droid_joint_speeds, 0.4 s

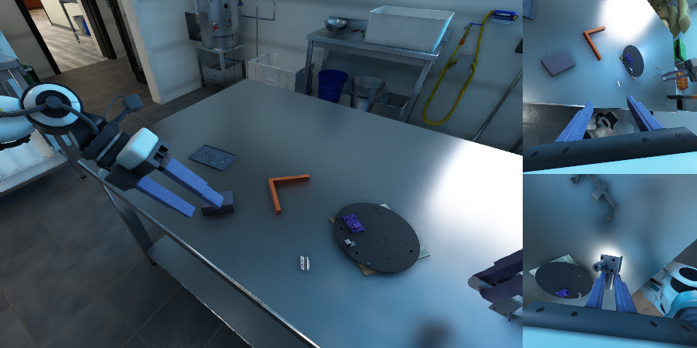R joints 101 95 -109 108 -69 78 -65, 340 -397 876, 0 41 -91, -97 24 11, 20. L joints 103 55 -108 103 -51 55 18, 459 116 953, 0 -64 -77, -26 -74 62, 80. Torso joints 332. Base. Head 0 42. Camera 154 0 1308, 74 0 -67, 0 -100 0

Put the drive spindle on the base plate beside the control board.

[-0.10, -0.26, -0.02, 0.11, 0.15, -0.32, -0.44, 1.00, -0.18, -0.11, 0.11, -0.23, 0.29, -0.07, 0.00, 0.38, 0.017, 0.000, 0.000, 0.000, 0.00, 0.00]
